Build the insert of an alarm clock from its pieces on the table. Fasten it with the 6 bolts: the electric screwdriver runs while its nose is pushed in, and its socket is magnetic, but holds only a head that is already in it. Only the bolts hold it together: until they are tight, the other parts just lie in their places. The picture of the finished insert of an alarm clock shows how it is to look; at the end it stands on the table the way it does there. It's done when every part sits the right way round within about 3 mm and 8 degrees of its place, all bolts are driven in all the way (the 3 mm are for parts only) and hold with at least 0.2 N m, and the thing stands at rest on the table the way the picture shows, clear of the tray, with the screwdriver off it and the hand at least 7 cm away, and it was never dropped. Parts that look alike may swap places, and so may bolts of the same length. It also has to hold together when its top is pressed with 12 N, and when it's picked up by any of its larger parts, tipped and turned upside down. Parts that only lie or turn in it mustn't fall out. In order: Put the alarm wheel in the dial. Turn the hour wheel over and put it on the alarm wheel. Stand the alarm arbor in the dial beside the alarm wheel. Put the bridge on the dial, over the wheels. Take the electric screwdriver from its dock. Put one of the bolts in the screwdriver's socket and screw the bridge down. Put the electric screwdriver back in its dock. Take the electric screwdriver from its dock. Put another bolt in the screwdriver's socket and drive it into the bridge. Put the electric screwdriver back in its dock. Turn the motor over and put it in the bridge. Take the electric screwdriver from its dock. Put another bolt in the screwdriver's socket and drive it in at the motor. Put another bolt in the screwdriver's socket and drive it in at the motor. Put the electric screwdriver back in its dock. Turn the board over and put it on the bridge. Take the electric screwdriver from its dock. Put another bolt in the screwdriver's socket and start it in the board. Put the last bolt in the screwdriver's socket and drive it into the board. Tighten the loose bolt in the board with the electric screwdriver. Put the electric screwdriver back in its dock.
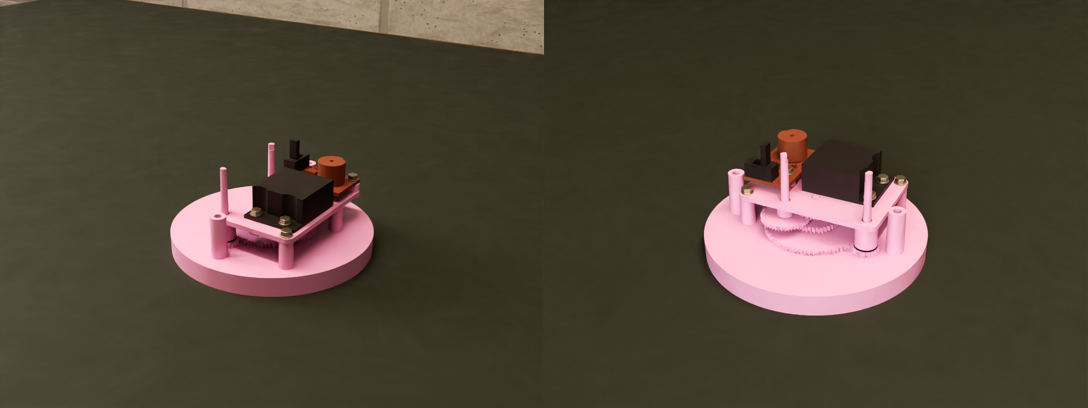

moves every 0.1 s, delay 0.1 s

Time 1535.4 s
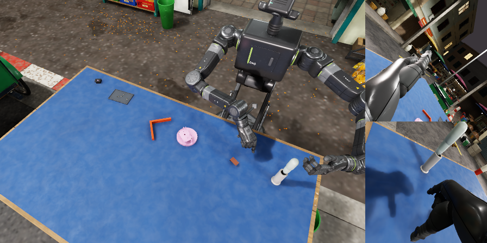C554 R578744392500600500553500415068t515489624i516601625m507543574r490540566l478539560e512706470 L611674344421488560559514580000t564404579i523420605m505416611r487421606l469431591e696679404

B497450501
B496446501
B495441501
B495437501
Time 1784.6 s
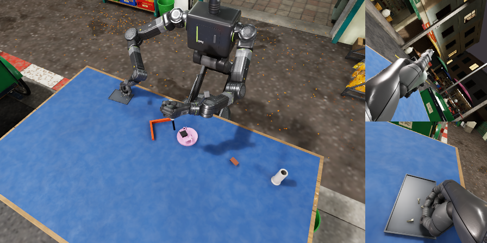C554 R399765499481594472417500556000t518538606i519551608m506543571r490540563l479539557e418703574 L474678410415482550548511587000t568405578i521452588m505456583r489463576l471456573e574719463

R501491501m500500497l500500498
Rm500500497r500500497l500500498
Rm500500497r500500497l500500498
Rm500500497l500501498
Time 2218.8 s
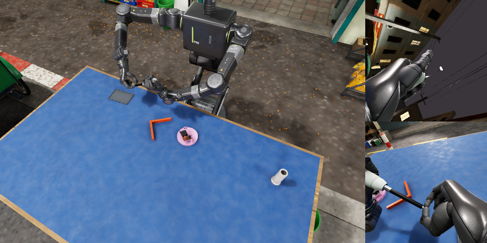C554 R427729482569564467450509414000t518538606i519551608m507545563r490543556l478542551e407674594 L457685467484412545557529577000t567405579i521457583m505466574r489469569l472458572e546706462

hold
hold
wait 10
L501498500502498499500
L500498499505496497500
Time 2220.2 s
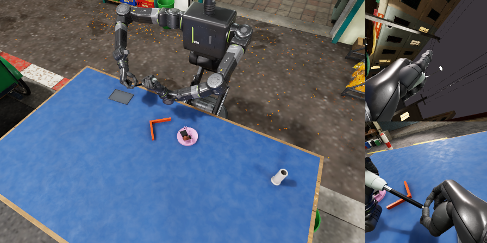C554 R427729482569564467450509414000t518538606i519551608m507545563r490543556l478542551e407674594 L457685467483412544557527578000t567405579i521457583m505466574r489469569l472458572e547706462

L500498498507495496500
L500498499507495496500
L499498499506494496500
L499498498506494496500
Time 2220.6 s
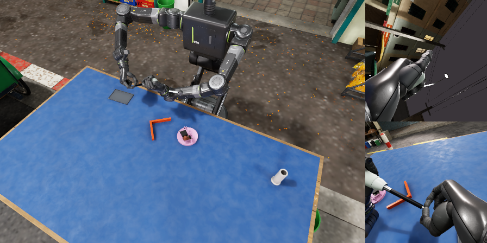C554 R427729482569564467451509414000t518538606i519551608m507545563r490543556l478542551e407674594 L456685465474410534551517584000t567405579i521457583m505466574r489469569l472458572e549708461

L499498498507495496500
L499498498507495496500e501501500
Rt502505498 L499497498506495496500
L499497499506494496500
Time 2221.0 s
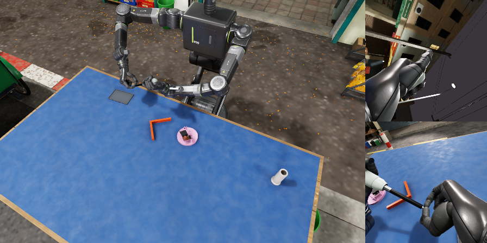C554 R427729482569564467450509414000t518539606i519551608m507545563r490543556l478542551e407674594 L455685464466409523545506589000t567405579i521457583m505466574r489469569l472458572e550709461

L499498499507494496500
L499498499507495496500
L500498499506495496500
L500498498506494496500
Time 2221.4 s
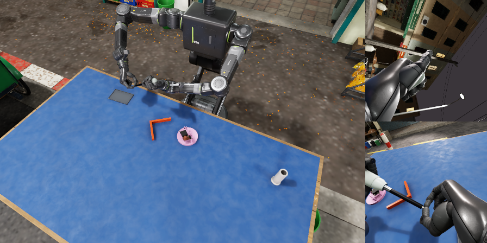C554 R427729482569564467450509414000t518538606i519551608m507545563r490543556l478542551e407674594 L454685462457410511536494593000t567405579i521457583m505466574r489469569l472458572e551710461

L499498498507494496500
L499498499507495496500
L500498500505496498500
Le496499501
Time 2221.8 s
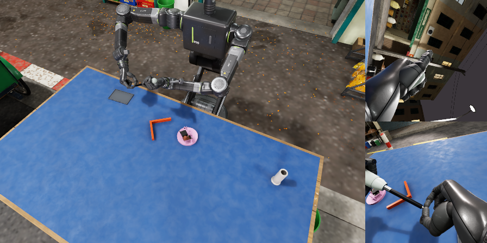C554 R427729482569564467450509414000t518539606i519551608m507545563r490543556l478542551e407674594 L453685461453412501529486594000t567405579i521457583m505466573r489469569l472458572e551712462

L501498501501500500500
L501498501
Lm500499494
hold
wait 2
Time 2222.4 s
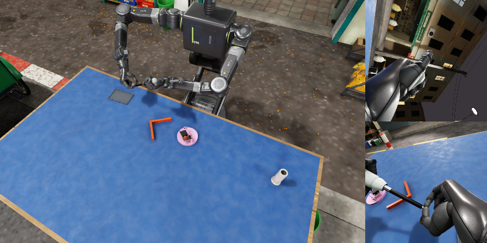C554 R427729482569564467450509414000t518539606i519551608m507545563r490543556l478542551e407674594 L453685461452412501529485595000t567405579i521457583m505466573r489469569l472458572e551712462

hold
hold
hold
Ri501495496
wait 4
L501498500502499500500
L500499499505497498500
L500499499507495497500
L500498498507494496500
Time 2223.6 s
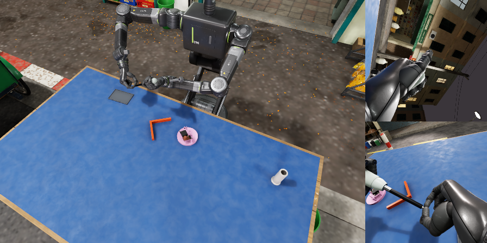C554 R427729482569564467450509414000t518539606i519551608m507545563r490543556l478542551e407674594 L452685460450414495524480595000t567405579i521457583m505466573r489469569l472458572e551713463

L500498498507494496500
L500499498507495496500
L501500498507495496500
L501499498507494497500
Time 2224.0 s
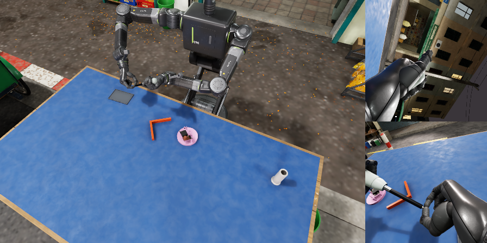C554 R427729482569564467450509414000t518539606i519551608m507545563r490543556l478542551e407674594 L452686459445418483515470594000t567406579i521457583m505466573r489469569l472458572e550714464

L500499498507494496500e493500505
L500499498507495496500
L500499498507495496500
L500500498508494496500
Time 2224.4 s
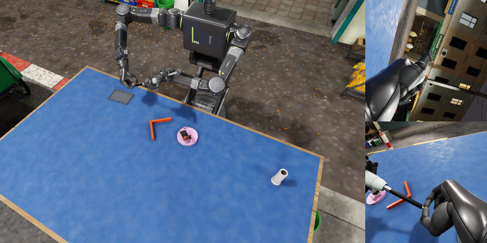C554 R427729482569564467450509414000t518538606i519551608m507545563r490543556l478542551e407674594 L451686457442424471505461592000t567406579i521457583m505466573r489469569l472458572e548715466

L500500498507494496500
L501500498507494496500
L501500498507495496500
L500499498507495496500
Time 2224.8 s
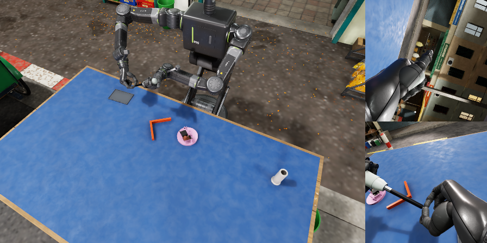C554 R427729482569564467450509414000t519538606i519551608m507545563r490543556l478542551e407674594 L451687456441431459494453588000t567406579i521457583m505466573r489469569l472458572e545716469

L501499498506496497500
L501499499e495497501
hold
hold
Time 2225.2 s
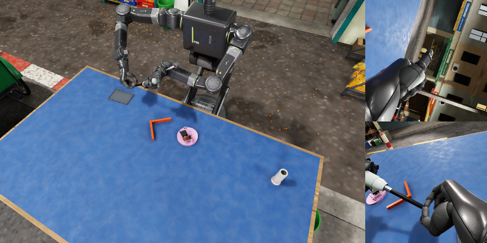C554 R427729482569564467450509414000t519538606i519551608m507545563r490543556l478542551e407674594 L450688455440434454490449586000t567406579i521457583m505466573r489469569l472458572e543715470

L501498500501500500500
hold
hold
L502498501
hold
Rt500505498
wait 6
Rt500504498
Rt500503498i501496497
Rt500502499i501497498
Rm500500501r500500501l500500501
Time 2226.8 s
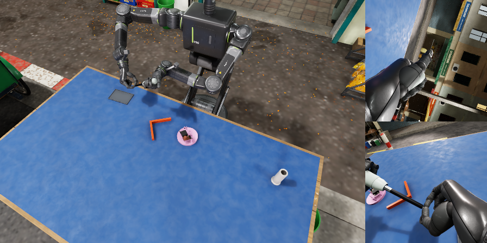C554 R427729482569564467450509414000t519538606i519551608m507545563r490543556l478542551e407674594 L451688455440434454490449586000t567406579i521457583m505466573r489469569l472458572e543715470

Rt500501499i500498498m500499502r500499502l500499502
Rt500501500m500499503r500499503
Ri500499499m500499503l501499502
Rm500500503r500500502l501499502
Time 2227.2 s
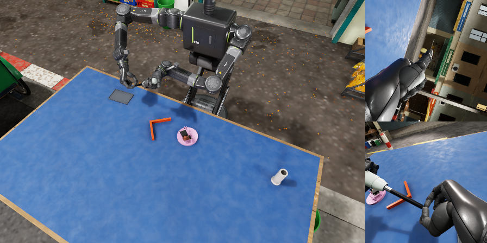C554 R427729481569564467450509414000t518538606i519551607m507544566r490542559l478541553e407674594 L451688455440434454490449586000t567406579i521457583m505466573r489469569l472458572e543715470

Rm500500503r500500502
Rr500499502l500500502 L502497500
L503497499
Rm500500501 L504496499
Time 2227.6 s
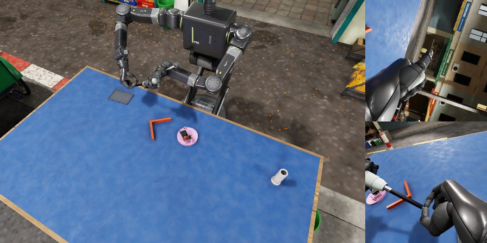C554 R427729481569564467450509414000t518538607i519551607m507544568r490541561l479540555e407674594 L451688454440434454490449586000t567406579i521457583m505466573r489469569l472458572e544715469

Rr500500501 L504496498
L504495498
Rm500500501 L504495498
Rt499501499 L504496499
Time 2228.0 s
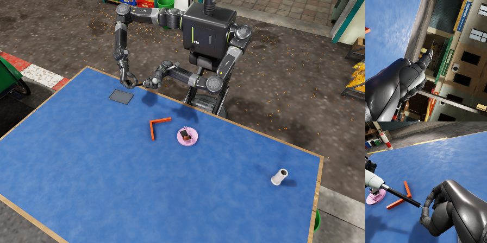C554 R427729481569564467450509414000t519538606i519551607m507544569r490541562l478540556e407674594 L452686453440434454490449585000t567406579i521457583m505466573r489469569l472458572e544715469

R502499500t499501499i500499500 L504497498
hold
hold
hold
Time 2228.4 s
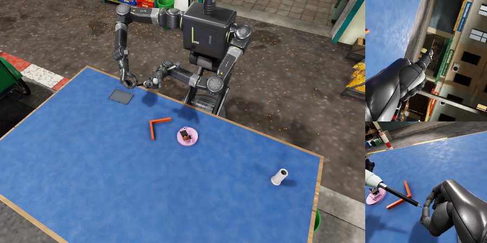C554 R427729481569564467450509414000t518539606i519550607m507543570r490541562l478540556e407674593 L453686453440435454490449585000t567406579i521457583m505466573r489469569l472458572e545715468

Rt500501500
hold
hold
hold
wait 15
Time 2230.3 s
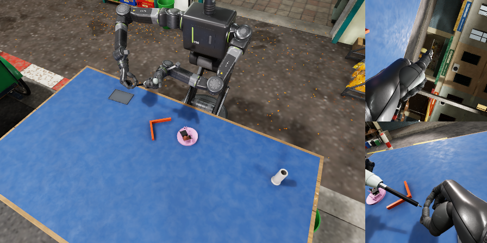C554 R427729481569564467450509414000t518539606i519550607m507543570r490541562l478540556e407674593 L453686453440435454490449585000t567406579i521457583m505466573r489469569l472458572e545715468

hold
hold
hold
hold
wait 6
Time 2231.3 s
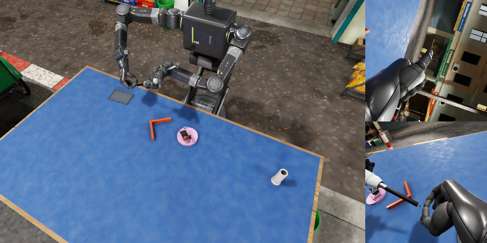C554 R427729481569564467450509414000t518539606i519550607m507543570r490541562l478540556e407674593 L453686453440435454490449585000t567406579i521457583m505467573r489469569l472458572e545715468

hold
hold
hold
hold
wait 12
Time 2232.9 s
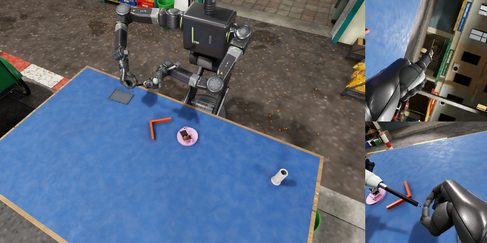C554 R427729481569564467450509414000t518539606i519550607m507543570r490541562l478540556e407674593 L453686453440435454490449585000t567406579i521457583m505467573r489469569l472458572e545715468

hold
hold
hold
hold
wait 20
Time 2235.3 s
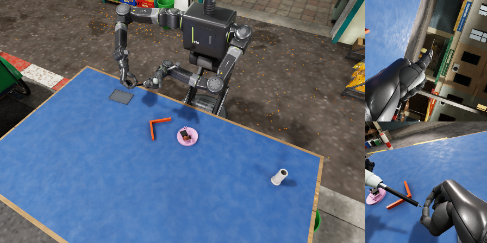C554 R427729481569564467450509414000t518539606i519550607m507543570r490541562l478540556e407674593 L453686453440435454490449585000t567406579i521457583m505467573r489469569l472458572e545715468

hold
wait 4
R501498501t501505498i501496498l500499501 L502497500
R500497501t501511494i502490494m500500499r500500499l501500500 L503496500
R499496502t502517489i503485489m500500498r500501498l500500498 L504495499
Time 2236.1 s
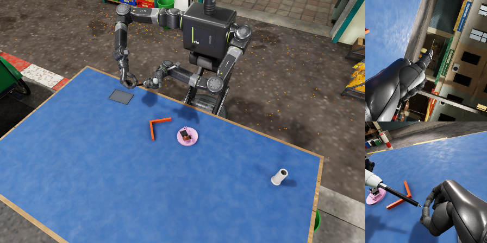C554 R427729481569564467450509414000t518540606i520550607m507544570r490541562l478540556e407674594 L453686453440435454490449585000t567406579i521457583m505467573r489469569l472458572e545715468

R498495503t503519487i504484487m500500497r500500497l501501498 L506494497e502493494
R496493504m500500497r500500497l500501498 L508492496
R494490504t503519487m500500497r500501497l500501498 L509491496e505492492
R496490502500500501500t502518490i503486490r500501498 L509492495500500500500
